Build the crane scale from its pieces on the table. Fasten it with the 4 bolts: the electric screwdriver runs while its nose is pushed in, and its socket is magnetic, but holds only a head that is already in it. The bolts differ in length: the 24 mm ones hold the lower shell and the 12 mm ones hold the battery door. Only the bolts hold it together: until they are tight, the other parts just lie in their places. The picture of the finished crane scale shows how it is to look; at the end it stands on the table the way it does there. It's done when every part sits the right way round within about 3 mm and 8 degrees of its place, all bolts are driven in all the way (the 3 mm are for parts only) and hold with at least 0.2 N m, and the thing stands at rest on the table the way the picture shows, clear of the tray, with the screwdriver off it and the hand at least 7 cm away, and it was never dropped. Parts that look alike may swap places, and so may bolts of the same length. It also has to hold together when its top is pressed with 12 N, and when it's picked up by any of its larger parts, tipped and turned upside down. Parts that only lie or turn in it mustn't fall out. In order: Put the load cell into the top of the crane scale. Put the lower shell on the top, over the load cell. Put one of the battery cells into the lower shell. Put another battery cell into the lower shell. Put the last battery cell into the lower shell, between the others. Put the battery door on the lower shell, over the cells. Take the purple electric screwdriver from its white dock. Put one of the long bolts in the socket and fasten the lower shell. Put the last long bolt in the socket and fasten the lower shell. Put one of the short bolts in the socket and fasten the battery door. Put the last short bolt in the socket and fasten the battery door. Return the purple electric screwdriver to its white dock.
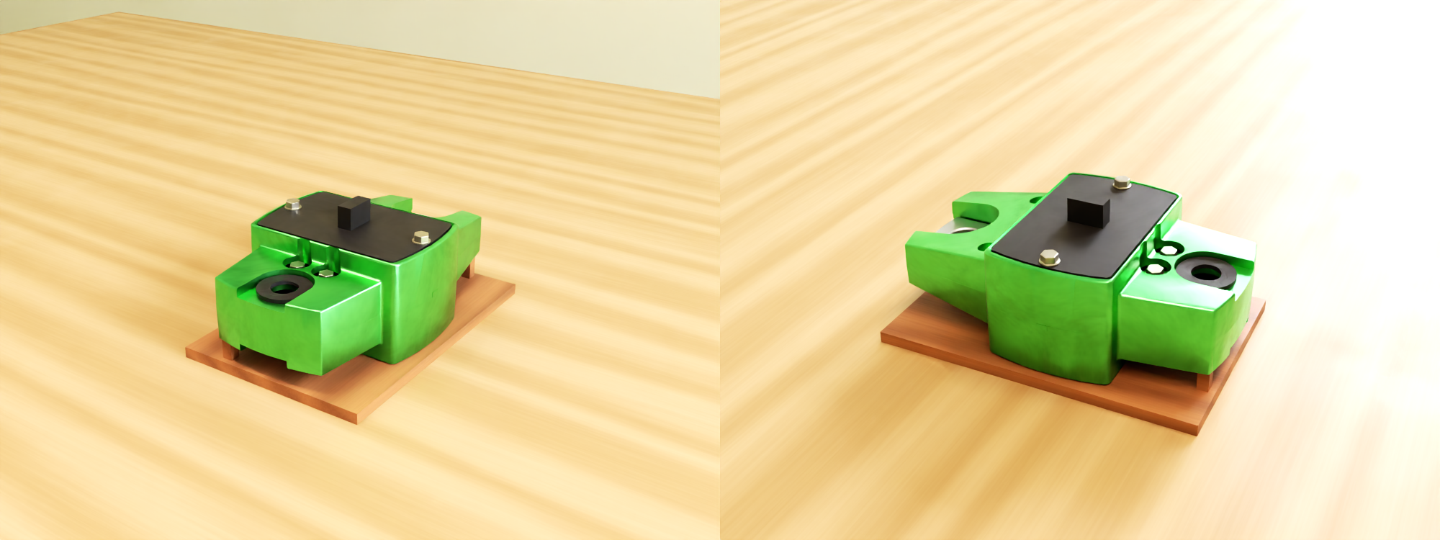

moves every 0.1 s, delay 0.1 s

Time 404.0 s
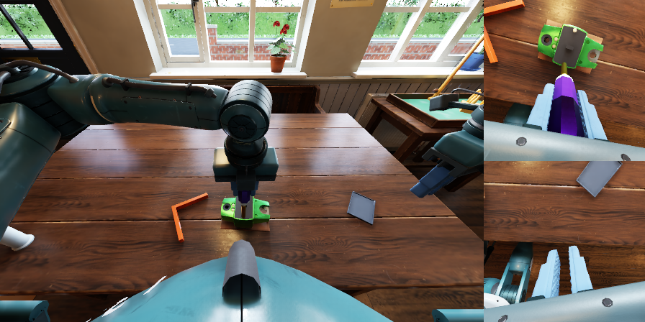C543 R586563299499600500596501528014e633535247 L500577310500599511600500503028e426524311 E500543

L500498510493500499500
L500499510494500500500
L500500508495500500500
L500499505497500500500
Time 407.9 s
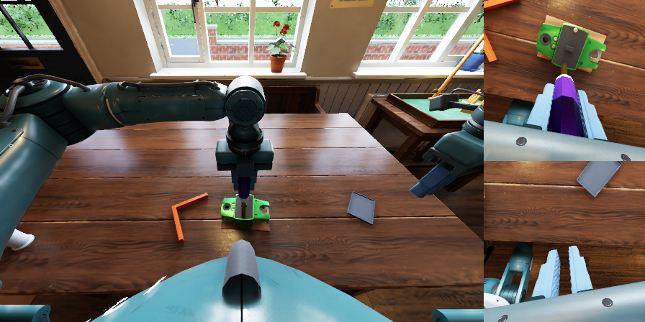C543 R586563299499600500596501528014e633536247 L500580314500600500600500503028e425528311 E500543

hold
L500504500
hold
hold
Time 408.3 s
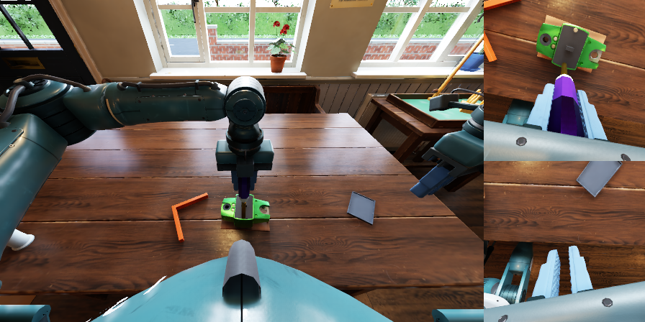C543 R586563299499600500596501528014e633536247 L500580314500600500600500503028e425528311 E500543

L500504501
hold
hold
hold
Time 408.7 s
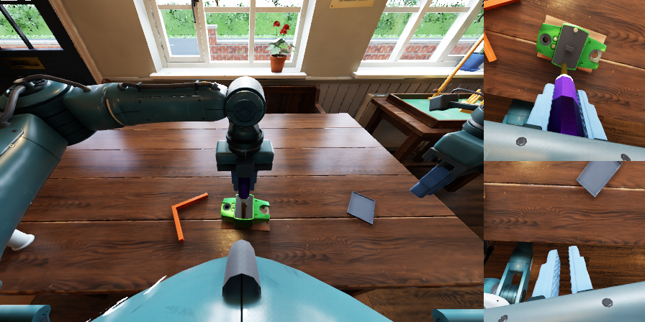C543 R586563299499600500596501528014e633536247 L500580314500600500600500503028e425529311 E500543

L500504501
hold
hold
hold
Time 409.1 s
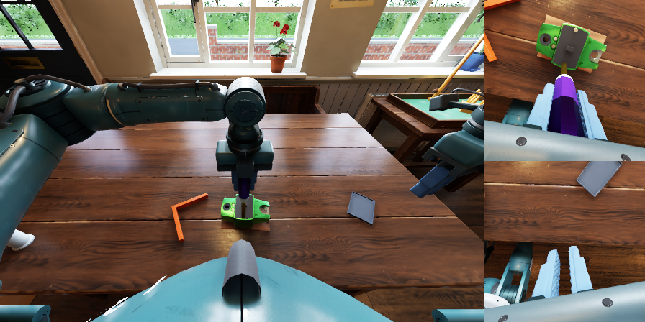C543 R586563299499600500596501528014e633536247 L500580314500600500600500503028e425529311 E500543

L500501501
L500499501
L500498501
L500499501
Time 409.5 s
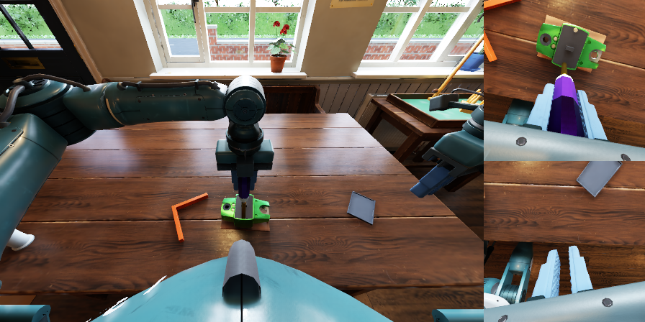C543 R586563299499600500596501528014e633536247 L500579314500600500600500503028e425528311 E500543

L500498501
L500496500
L500495500
L500493500
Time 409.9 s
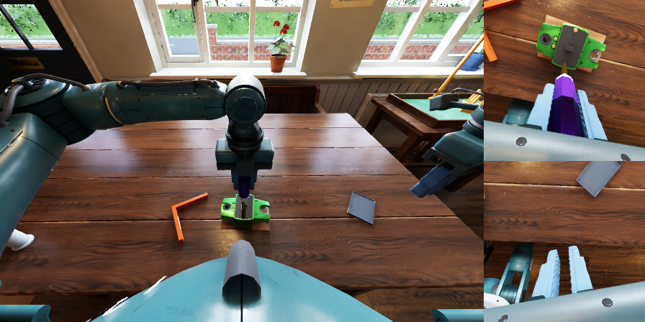C543 R586563299499600500596501528014e633535247 L500579314500600500600500503028e425528311 E500543

L499490500
L499487500
L499484500
L500483499
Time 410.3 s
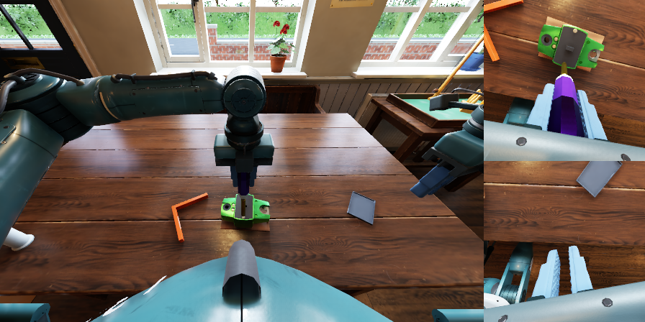C543 R586563299499600500596501528014e633535247 L500575314500600501600500502028e425526311 E500543

L501485499
L501489500
hold
hold
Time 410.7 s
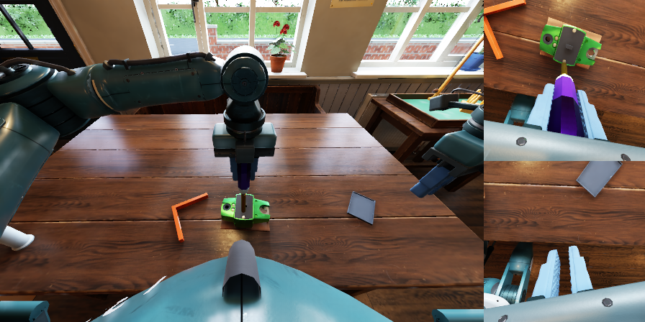C543 R586563299499600500596501528014e633535247 L500569314500600501600500502028e425523310 E500543

hold
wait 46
L500498500
L500494500
L499488500
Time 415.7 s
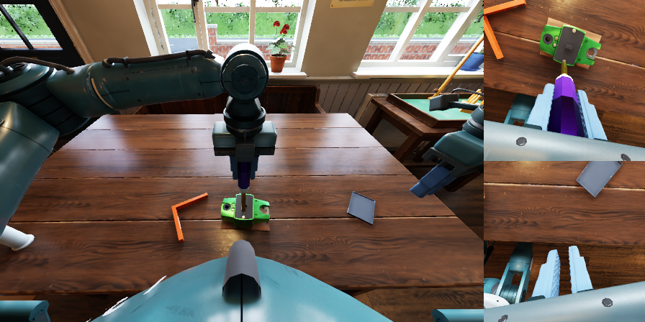C543 R586563299499600500596501528014e633535247 L500569314500600500600500502028e425523310 E500543

L490481499
L477477497
L462482497
L450492497
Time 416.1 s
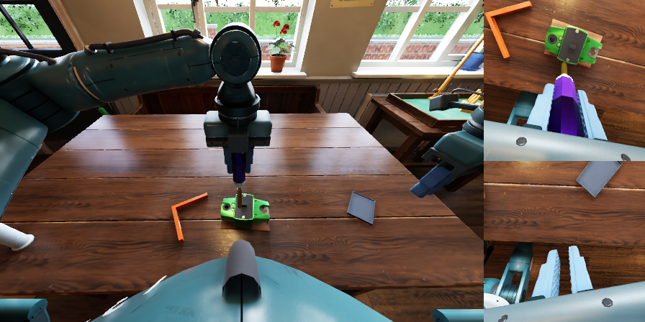C543 R586563299499600500596501528014e633535247 L496563314500600501600500502028e421521309 E500543

L445498496e449504479
L446498494
L447497493
L446498493
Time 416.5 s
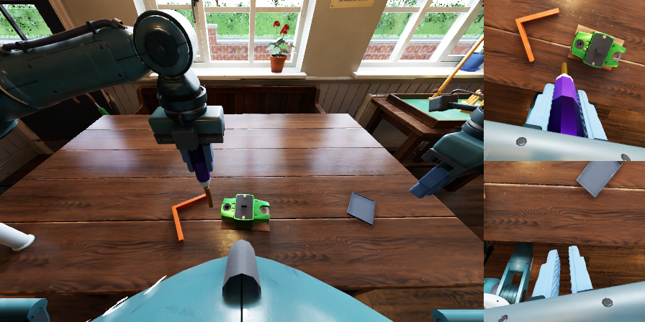C543 R586564299499600500596501528014e633536246 L472561312501600501600499502028e397523298 E500543

L444498494
L445498494
L445498495
L446499496
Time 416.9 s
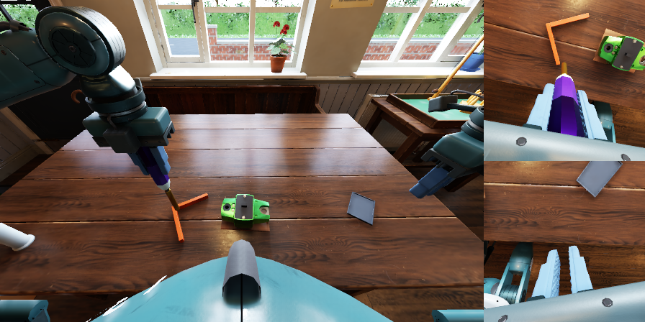C543 R586564299499600500596501528014e633536246 L449560309501600501600499502028e380528281 E500543

L445499497
L445499498
L445499498
L445499498
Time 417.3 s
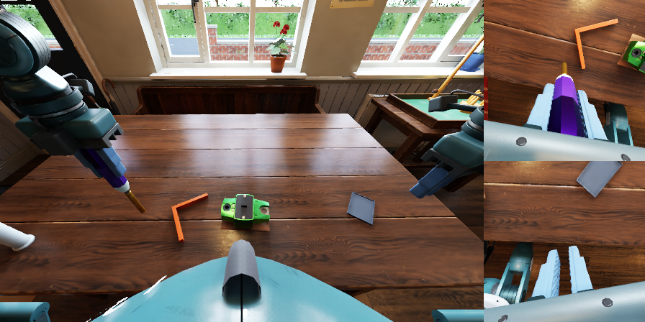C543 R586564299499600500596501528014e633536246 L429560308501600501600499502028e371531267 E500543

L446498497
L446497495
L446496495
L447496495
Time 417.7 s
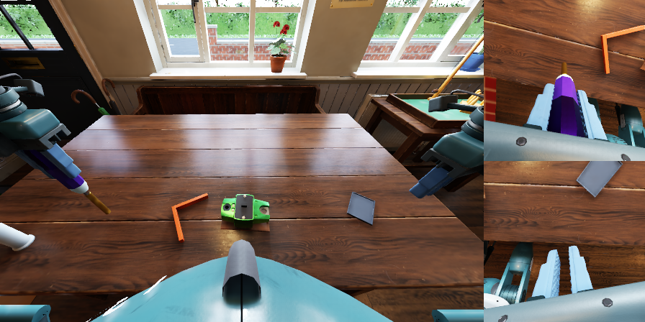C543 R586564299499600500596501528014e633536246 L407560306501600501600499502028e366535250 E500543

L446497496
L445499497
L445499497
L446499497e500505489
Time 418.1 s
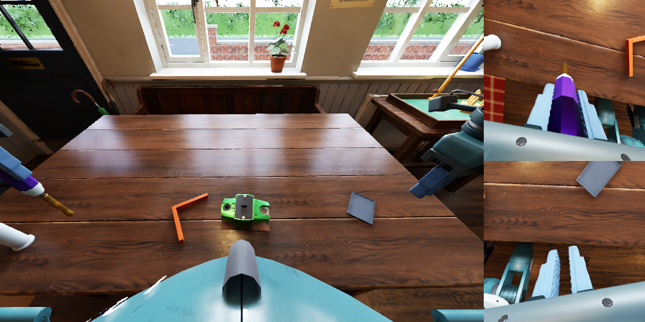C543 R586564299499600500596501528014e633536247 L384559304501600501600499502028e364536239 E500543

L446498496
L446498496
L446497497
L448498498
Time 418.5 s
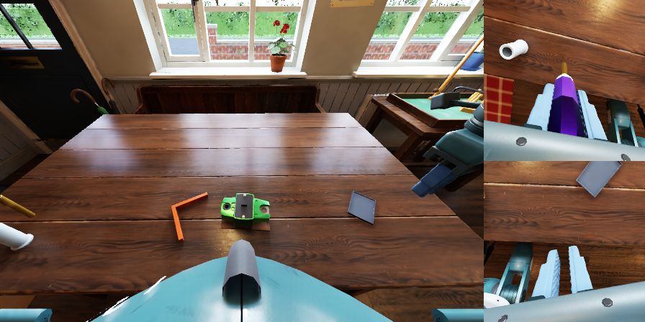C543 R586563299499600500596501528014e633535247 L361558302502600502600498502028e364536235 E500543

L461499499
L476499500
L485498500e500496503
L486497500
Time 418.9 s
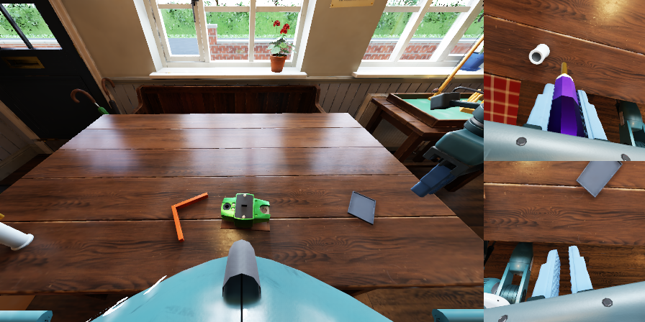C543 R586563299499600500596501528014e633535247 L345558301501600502600499502028e364536236 E500543

L486498500
L486499500
L487498500
L487498499
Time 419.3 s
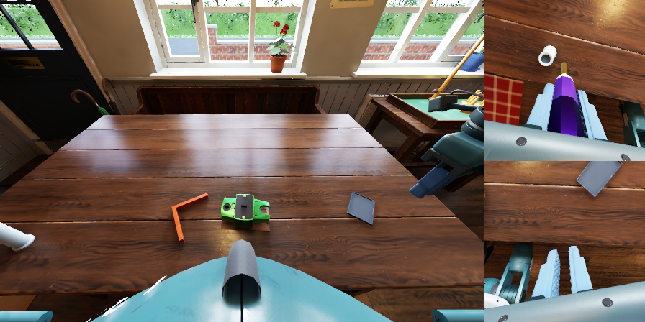C543 R586564299499600500596501528014e633536247 L339558301501600502600499502028e364536238 E500543

L488500499
L490502499
L490503499
L490502499
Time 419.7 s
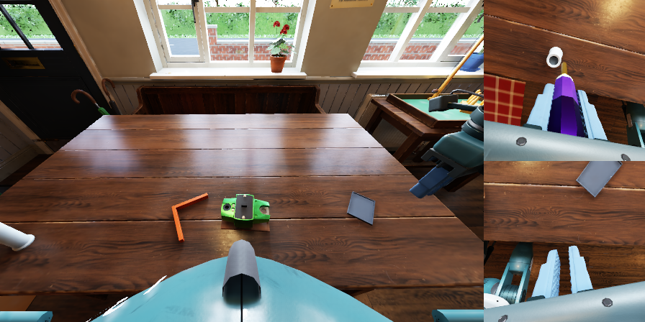C543 R586564299499600500596501528014e633536247 L333559301501600502600499502028e364536240 E500543

L490501499
L490501499e500503506
L491503499
L494508499
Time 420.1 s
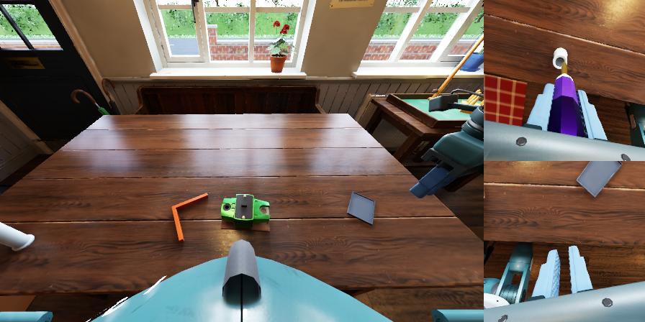C543 R586563299499600500596501528014e633536247 L329559300501600502600499502028e364536241 E500543

L496508499
L498505499
hold
hold
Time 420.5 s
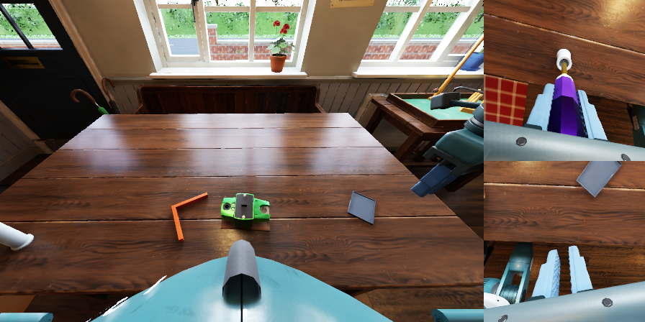C543 R586563299499600500596501528014e633535247 L327562300501600502600499502028e364536241 E500543

hold
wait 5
L501503500
L501508500
L500513499
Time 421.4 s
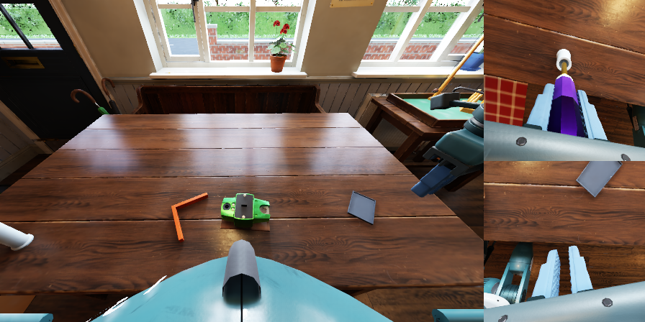C543 R586563299499600500596501528014e633535247 L328563300501600502600499502028e364536240 E500543

L499516500
L500519499
L500522499
L500528499
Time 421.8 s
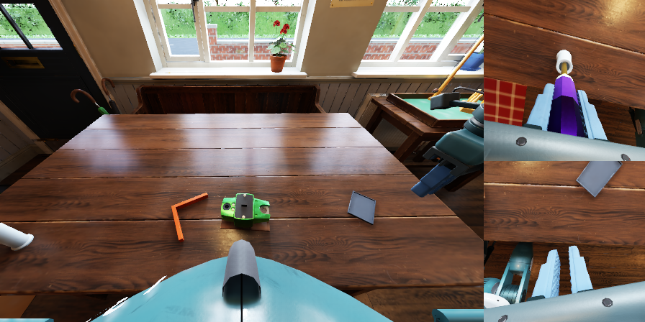C543 R586563299499600500596501528014e633535247 L327572300501600502600499502028e364536237 E500543

L500534500
L500537500
L500536500
L500528500
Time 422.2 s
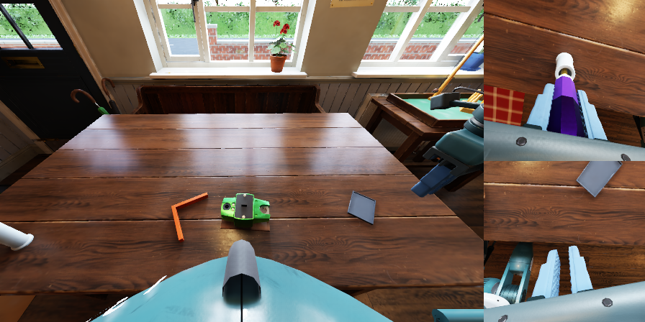C543 R586563299499600500596501528014e633535247 L327587300501600502600499503028e364536234 E500543

L500518500
L500510500
L500506500
L499504500
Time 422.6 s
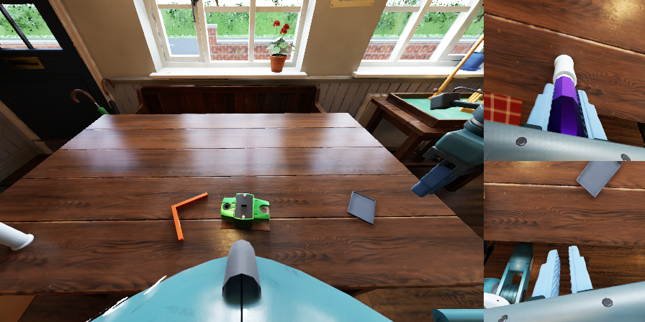C543 R586563299499600500596501528014e633535247 L327592300501600502600499503028e364537234 E500543

hold
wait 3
L498501501500500501520
hold
hold
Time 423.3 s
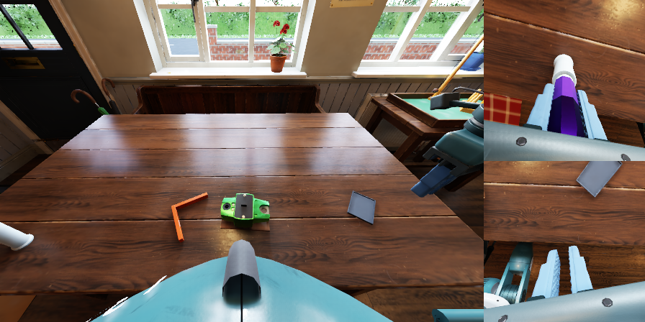C543 R586563299499600500596501528014e633535247 L327593300501600502600499503034e364537234 E500543

hold
hold
hold
L500499500
L500494499
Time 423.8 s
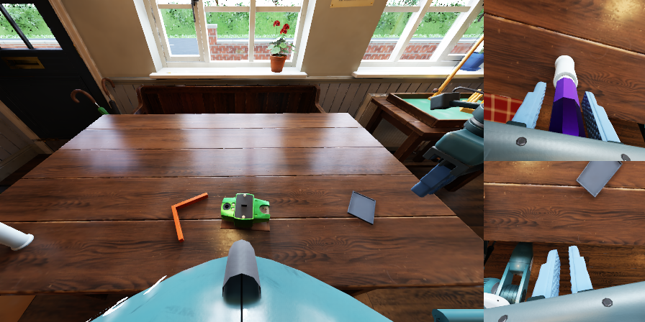C543 R586563299499600500596501528014e633535247 L327593300501600502600499503048e364537234 E500543

L500487499
L500475499
L500464500
L501454501
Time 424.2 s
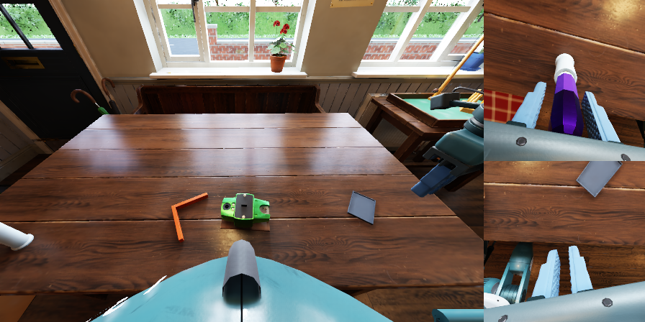C543 R586563299499600500596501528014e633535247 L327586300501600502600499502048e364536234 E500543

L501450501
L501453500
L500460500
L500471500
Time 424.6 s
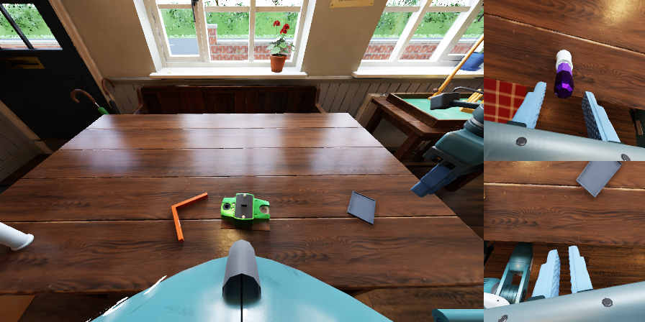C543 R586563299499600500596501528014e633535247 L327566300501600503600499502048e364536239 E500543

L500483500
L500492500
hold
hold
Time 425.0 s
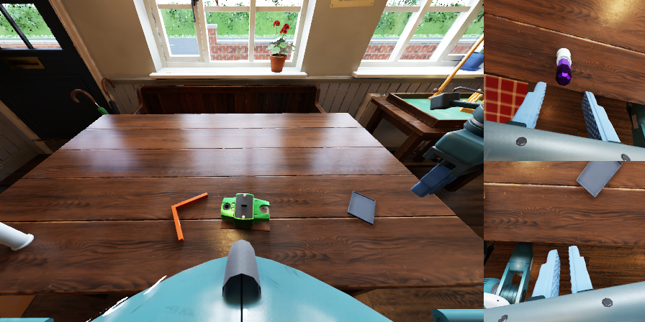C543 R586563299499600500596501528014e633535247 L327560300501600502600499502048e364536242 E500543

hold
hold
hold
hold
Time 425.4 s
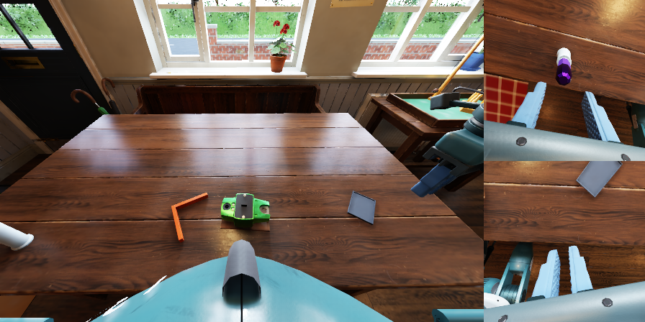C543 R586563299499600500596501528014e633535247 L327560300501600502600499502048e364536242 E500543

hold
hold
hold
hold
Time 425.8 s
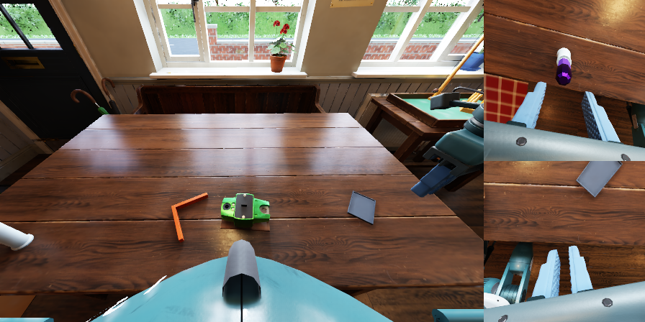C543 R586563299499600500596501528014e633535247 L327560300501600502600499502048e364536242 E500543

done
